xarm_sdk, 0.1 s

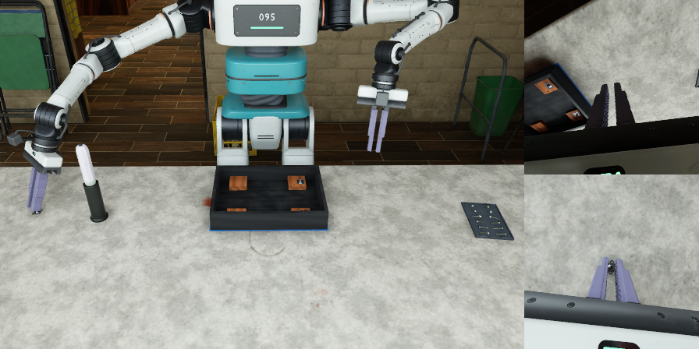R 555 -650 28, 29 -30 -91, -71 -70 0, 14. L 454 298 149, 26 -7 -96, 26 96 0, 12. Base. Camera 1538 -31 781, -83 1 -56, 1 100 0
right.set_servo_cartesian([554.6, -649.9, 27.7, 179.9, -24.6, -45.4])
right.set_gripper_position(90)
left.set_servo_cartesian([454.1, 298.2, 148.9, -179.8, 15.7, 164.8])
left.set_gripper_position(77)
base.move(0.0, 0.0, 0.0)

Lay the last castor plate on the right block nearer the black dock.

right.set_servo_cartesian([554.6, -651.0, 22.9, 179.9, -24.7, -45.4])
left.set_servo_cartesian([454.1, 298.2, 149.0, -179.8, 15.7, 164.8])
